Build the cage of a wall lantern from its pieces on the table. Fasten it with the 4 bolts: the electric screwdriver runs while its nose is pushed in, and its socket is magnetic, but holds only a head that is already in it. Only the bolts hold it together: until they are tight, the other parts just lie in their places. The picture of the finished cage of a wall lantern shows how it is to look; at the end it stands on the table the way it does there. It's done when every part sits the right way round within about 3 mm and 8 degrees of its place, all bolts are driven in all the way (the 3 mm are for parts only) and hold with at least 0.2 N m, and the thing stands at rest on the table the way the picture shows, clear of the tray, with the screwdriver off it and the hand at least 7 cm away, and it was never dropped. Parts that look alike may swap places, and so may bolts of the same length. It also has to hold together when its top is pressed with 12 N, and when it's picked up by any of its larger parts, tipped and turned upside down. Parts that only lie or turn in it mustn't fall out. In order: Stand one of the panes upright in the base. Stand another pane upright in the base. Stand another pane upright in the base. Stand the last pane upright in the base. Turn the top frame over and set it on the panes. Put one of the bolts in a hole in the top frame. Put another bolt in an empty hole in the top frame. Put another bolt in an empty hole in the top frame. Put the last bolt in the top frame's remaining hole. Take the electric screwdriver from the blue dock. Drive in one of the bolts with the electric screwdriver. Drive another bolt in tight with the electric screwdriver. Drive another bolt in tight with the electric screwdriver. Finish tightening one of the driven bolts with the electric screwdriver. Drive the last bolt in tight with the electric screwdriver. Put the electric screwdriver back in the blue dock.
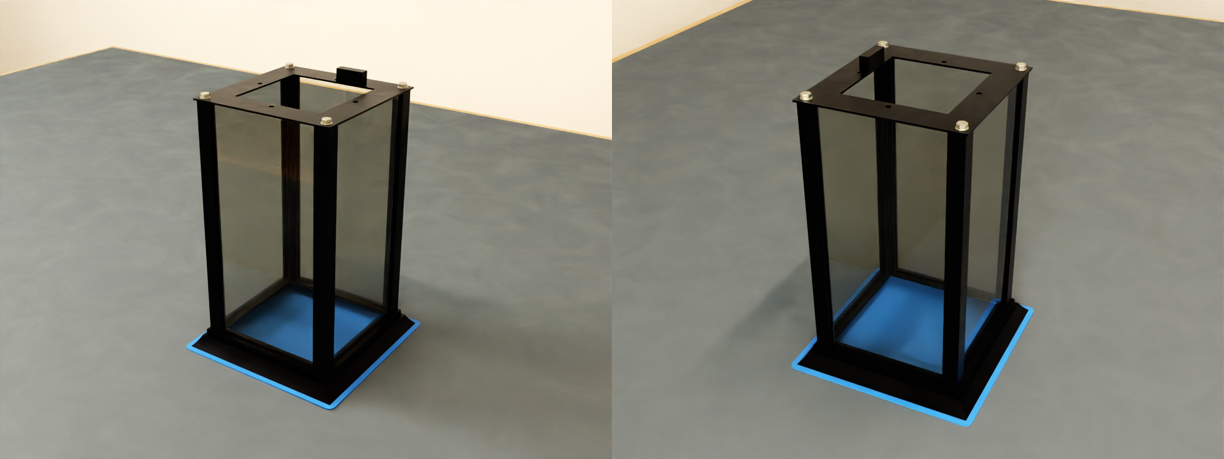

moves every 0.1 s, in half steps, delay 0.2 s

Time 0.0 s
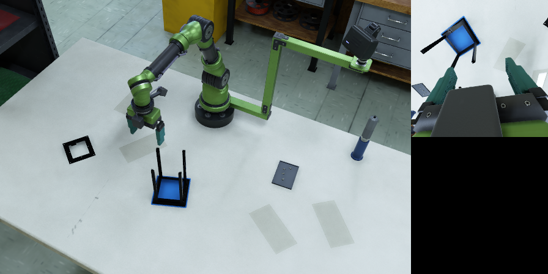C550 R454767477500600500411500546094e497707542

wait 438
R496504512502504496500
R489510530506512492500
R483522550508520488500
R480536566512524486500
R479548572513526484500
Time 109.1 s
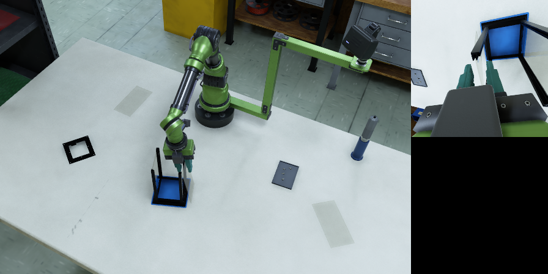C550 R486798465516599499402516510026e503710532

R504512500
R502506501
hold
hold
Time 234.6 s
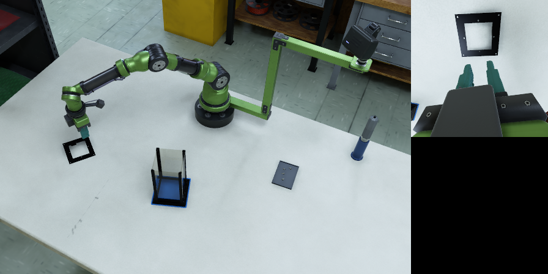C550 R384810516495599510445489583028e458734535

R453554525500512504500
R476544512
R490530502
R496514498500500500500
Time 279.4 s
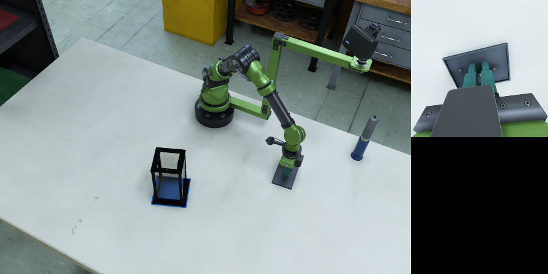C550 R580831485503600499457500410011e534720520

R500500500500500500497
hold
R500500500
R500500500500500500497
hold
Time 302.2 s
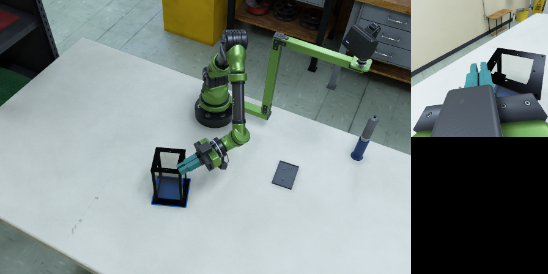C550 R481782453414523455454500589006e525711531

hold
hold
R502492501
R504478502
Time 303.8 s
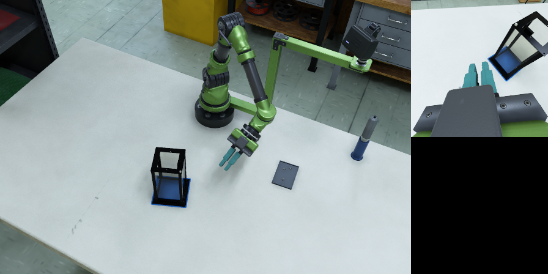C550 R520788461442561447420471553011e523705545

R594546537531456489500
R593544539529456488500
R592544540529454488500
R589546541526452489500
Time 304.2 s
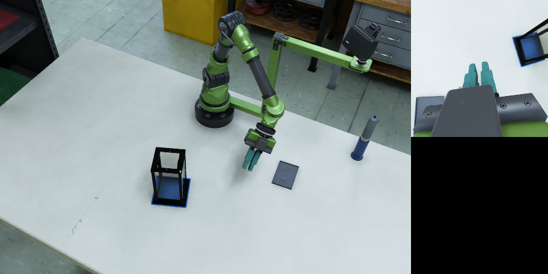C550 R541798468465579449406469517011e524705545

R590546544524452488500
R590544544523452487500
R589540541519452485500
R589540541517450484500
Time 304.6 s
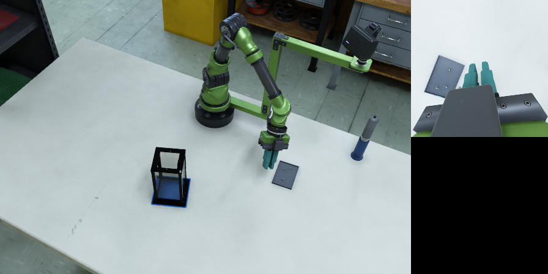C550 R559807476486589456405476481011e525706542

R584540543516452486500
R568542542514458487500
R549544532510468489500
R523546516505482494500
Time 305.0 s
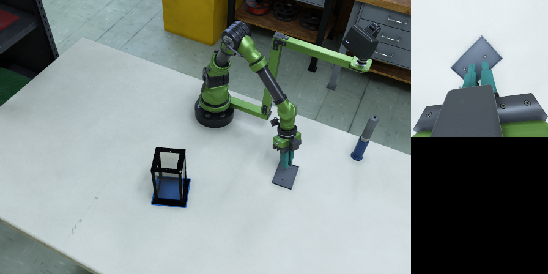C550 R581817487513595471419493441011e527709534

R506538505
R500528500
R501516498
hold
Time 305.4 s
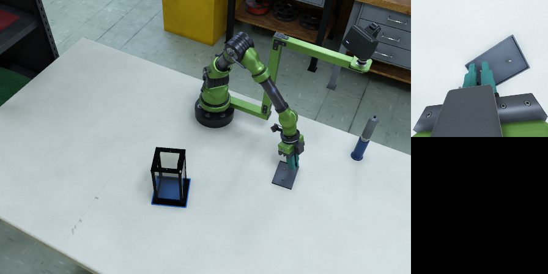C550 R587826491522595479429500429011e530714527

hold
R498500499
hold
hold
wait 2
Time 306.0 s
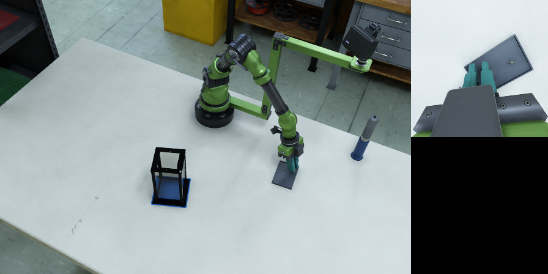C550 R587829491522595478429500429011e531715526

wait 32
R502506501500498500500
R503510499500496500500
R503508499
R501506498498498499500
R500504500
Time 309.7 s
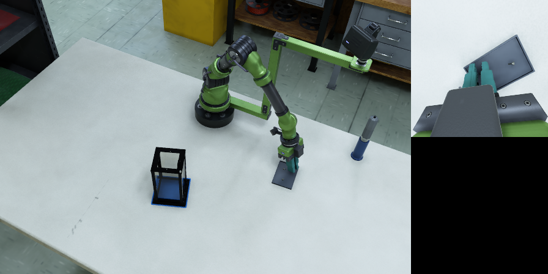C550 R588830491522595479430500428011e531715526

R500504500
R500502500
hold
R500502500500500500497
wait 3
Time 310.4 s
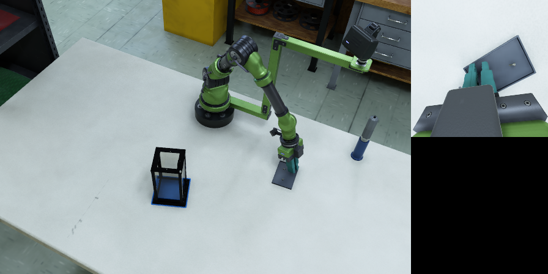C550 R588831491522595478431500428011e532716526

hold
R498502499500500500497
hold
hold
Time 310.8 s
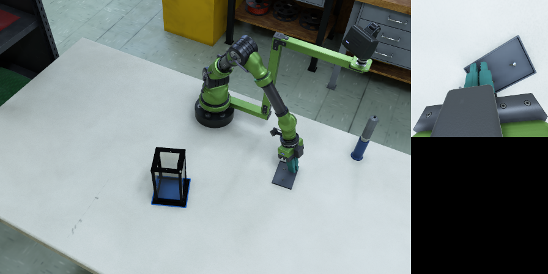C550 R588831491522595478431500428007e532716526

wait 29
R498490499
R498470499
R488452496498506504500
R468444488495518509500
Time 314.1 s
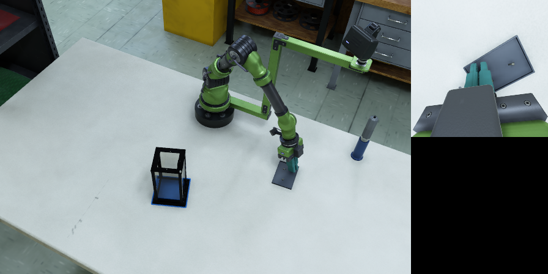C550 R588830491522595478431500428006e531715526

R447450480491532513500
R431462472486542515500
R426468469483546516500
R425466471482548518500
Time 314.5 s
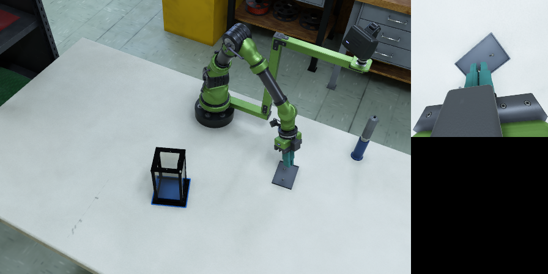C550 R581819488514595472422493438006e527710534

R422466473480548517500e495490522
R420466477478546516500
R418466476477546518500e491496509
R420462477476544517500
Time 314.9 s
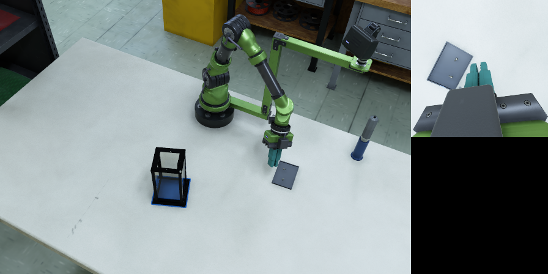C550 R564811482489590459407476471006e527706542

R419460479472544515500
R420460486472542515500
R421460488469542516500e494500499
R423460492468540518500
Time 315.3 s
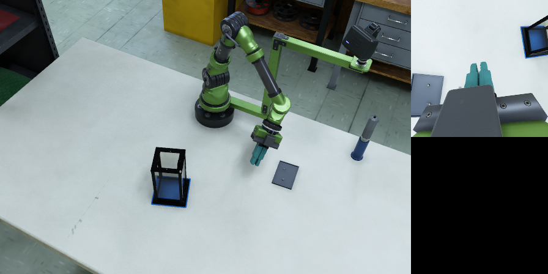C550 R544802477460577450409462514006e525705544

R420460493467540517500
R420458493465538516500
R420458495464536517500
R419460496464534517500
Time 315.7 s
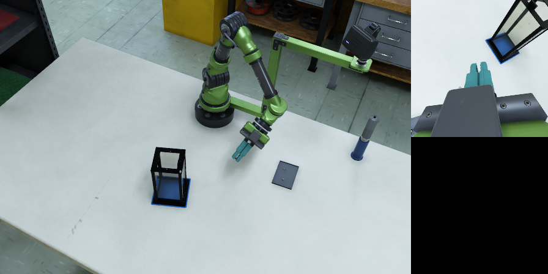C550 R526793475436558449423460550006e525705544

R418460498461532518500
R416458502459530519500
R419458505458526521500
R424456508460524522500
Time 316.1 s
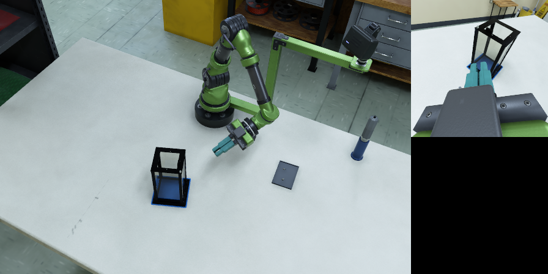C550 R508784474418534455445470578006e525706542

R427456510460522522500
R429458511459520524500
R444478507468516519500
R468512506481508511500
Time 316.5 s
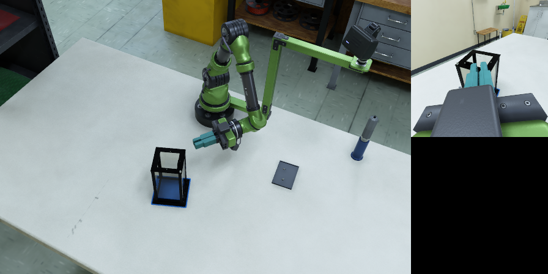C550 R491774476407506464464490593006e525707539

R486530502493504505500
R494530499
R498522499500500500500
R500514500
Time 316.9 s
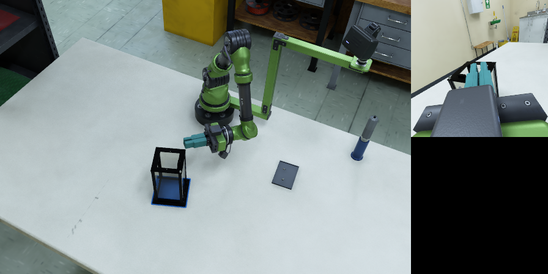C550 R485777477405495470470499595006e528711531

R500508500
R500504500
hold
hold
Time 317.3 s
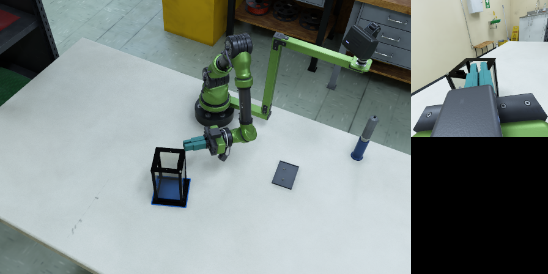C550 R484779477405495470470500595006e528713528

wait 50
R498502499
R496502500
hold
R498502499
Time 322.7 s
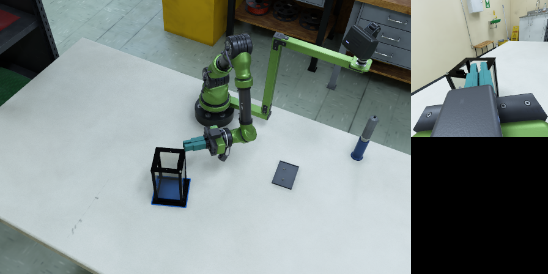C550 R484780477405495470470499595006e528713528

hold
R500504500
hold
R500504500
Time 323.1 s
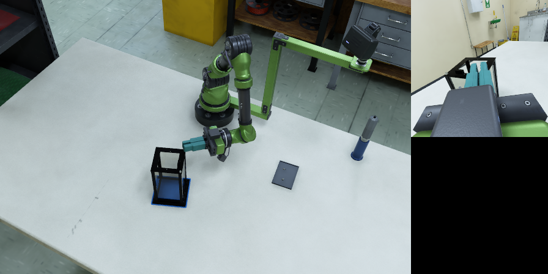C550 R484780477405495470470499595006e528713528

hold
hold
hold
hold
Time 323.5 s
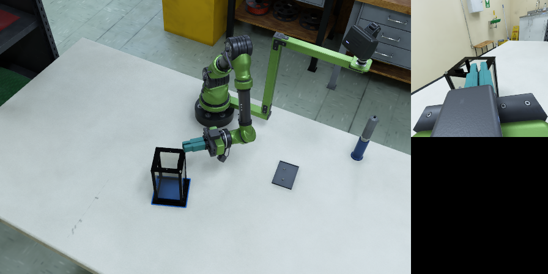C550 R484781477405495470470499595006e529714527

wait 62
R503500499
hold
hold
R500502500
R500504500
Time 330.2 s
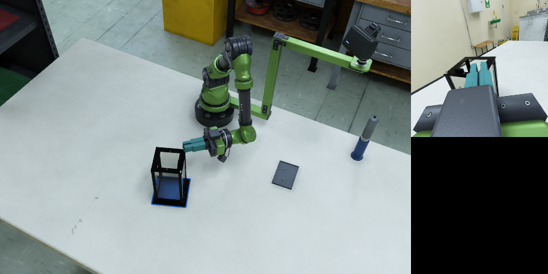C550 R484781477405495470470499595006e529714527

R500504500500500500508
hold
hold
hold
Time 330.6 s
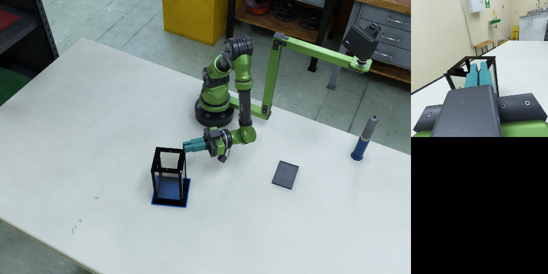C550 R484781477405495470470500595006e529714527

hold
hold
R500490500
R503474499
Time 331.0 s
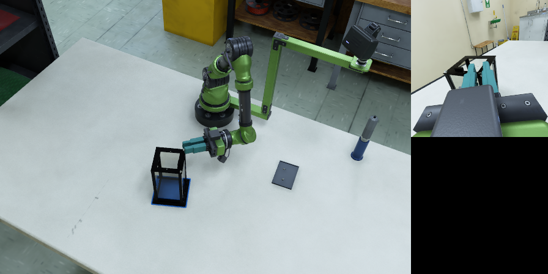C550 R484782477405495470470499595014e529714526

R517466502502498496500
R540466505505498489500
R565488504512498481500
R584526498519494472500
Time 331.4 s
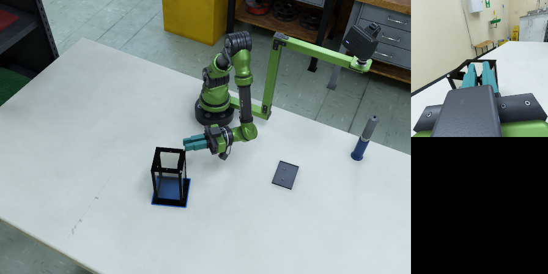C550 R486777477405496469469499595014e528711531

R592552496524492467497e496500498
R592558496525492465507
R591560497524490463500
R595560499524488463500
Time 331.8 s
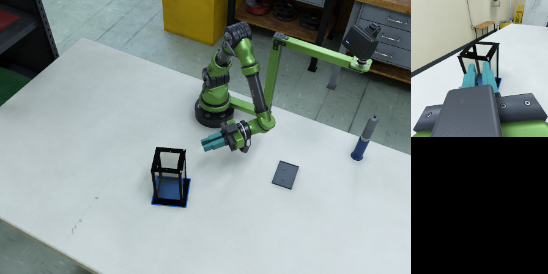C550 R503781477408519466464494593014e527709536

R596558497524488463500
R597558496524486463500
R597556496524484463500
R596552497524484463500
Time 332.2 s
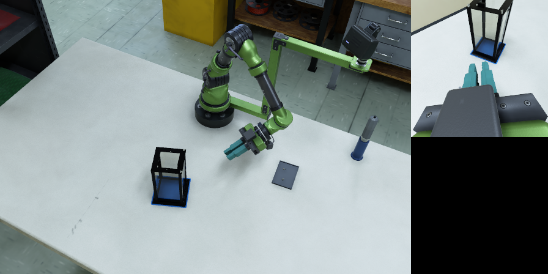C550 R524793476420549465454488588011e529710533

R596550497521484464500
R598550497521484464500
R599552499519482463500
R598554501519480463500
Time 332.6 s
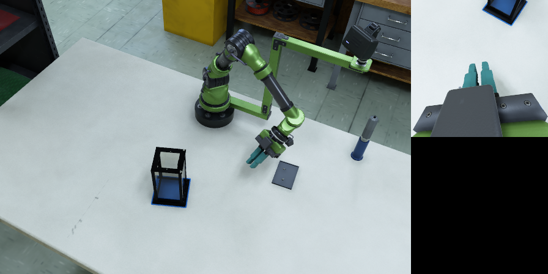C550 R546805475442574468441488580011e530713529

R590554504518482464500
R578554506514484469500
R555550506509488478500e499528463
R525546504505494489500
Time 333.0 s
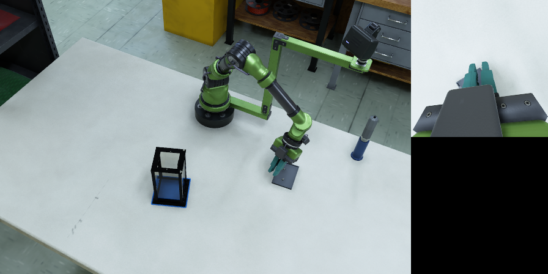C550 R565815476465590473429494571011e530718521

R505538503
R501530503
R500518500
hold
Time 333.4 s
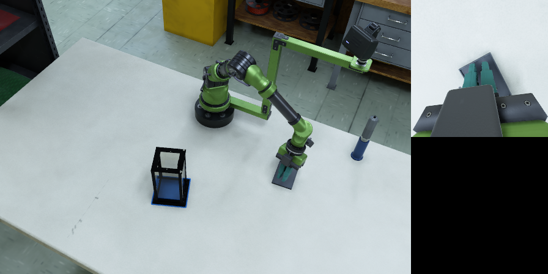C550 R575826477479595477424500565011e531723515

hold
hold
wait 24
R501502503
R501506503500498500500
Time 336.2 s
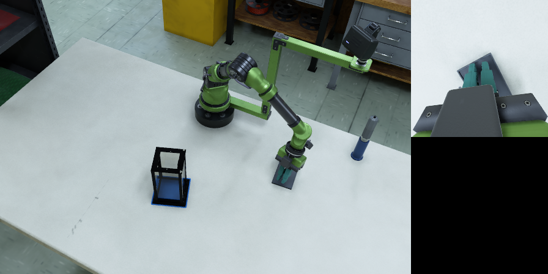C550 R575828477479595477424500565011e532724515

R501508503500496500500
R502508501501496498500
R502506501
R500506500
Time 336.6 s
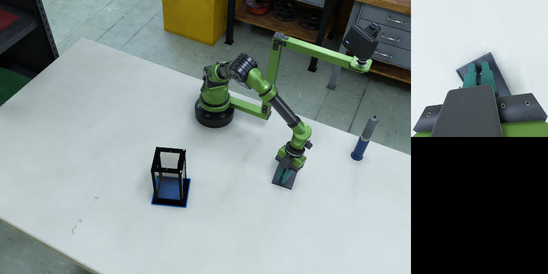C550 R575829477480595476423500564011e532724514

hold
R500504500
R500502500500500500497
R500502500500500500506
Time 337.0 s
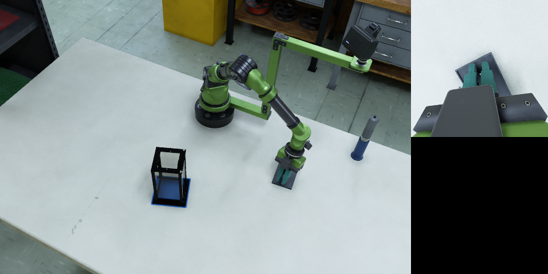C550 R575831477481595476423500563011e532725514

hold
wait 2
R500502500500500500497
hold
hold
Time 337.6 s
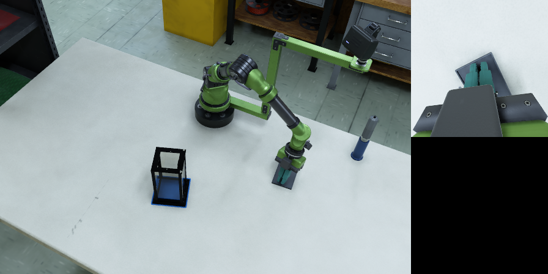C550 R575831477481595476423500563007e532725514

R498502499500500500506
hold
hold
hold
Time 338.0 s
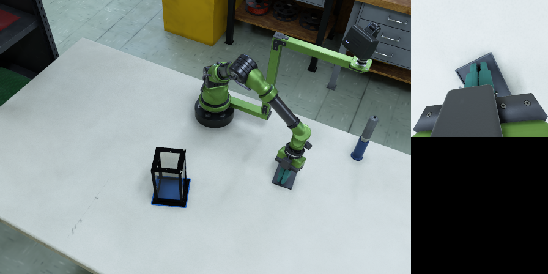C550 R575831477481595476422500563006e532725514

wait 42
R500498500
R500478500
R500454500500498500500
R492434498501494498500
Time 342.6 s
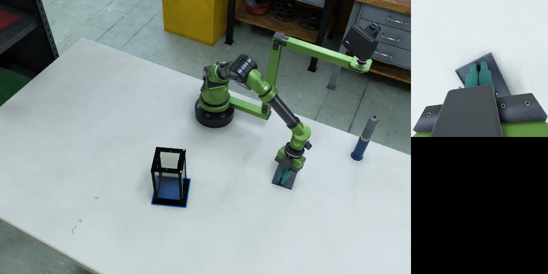C550 R575831477481595476423500563006e532725514

R483422494503492495500
R472416488503486490500
R464414483504480488500
R461414480503478486500e436464550
